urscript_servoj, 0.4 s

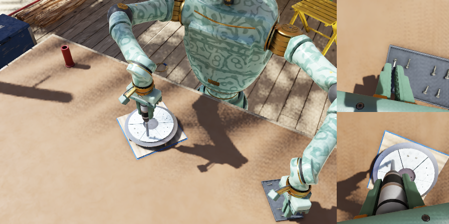R joints 122 17 -104 75 141 -104 87, 595 -86 183, 0 0 -100, 1 -100 0, 33. L joints 110 55 -115 69 -109 77 -60, 614 472 31, 12 9 -99, -79 -59 -15, 8. Torso joints 202. Base. Camera 1157 340 976, -57 -34 -75, -51 86 0
servoj([2.1319, 0.3003, -1.8209, 1.3114, 2.4618, -1.8117, 1.5186]) # right
rq_move(179) # right
servoj([1.9168, 0.9597, -2.0103, 1.2107, -1.8957, 1.3512, -1.0527]) # left
rq_move(237) # left
set_torso([0.202])
set_base([0.000, 0.000, 0.0000])

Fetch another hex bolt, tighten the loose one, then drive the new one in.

servoj([2.1331, 0.3036, -1.8202, 1.3141, 2.4629, -1.8123, 1.5183]) # right
rq_move(202) # right
servoj([1.8836, 0.9456, -2.0076, 1.1917, -1.8955, 1.3264, -1.0345]) # left
rq_move(235) # left
